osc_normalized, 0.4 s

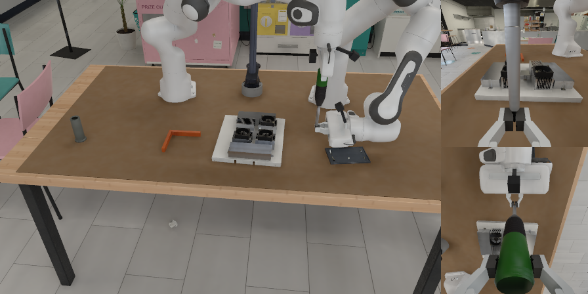R 451 270 326, -1 1 -100, 100 0 -1, 37. L 448 278 103, 0 -100 -1, -100 0 -1, 3. Camera 1746 107 939, -80 -12 -59, -13 99 -3

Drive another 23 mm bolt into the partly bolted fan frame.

[0.000, 0.000, 0.013, 0.000, 0.000, 0.000, 1.00, 0.004, -0.004, -0.004, -0.005, 0.004, -0.002, 0.89]
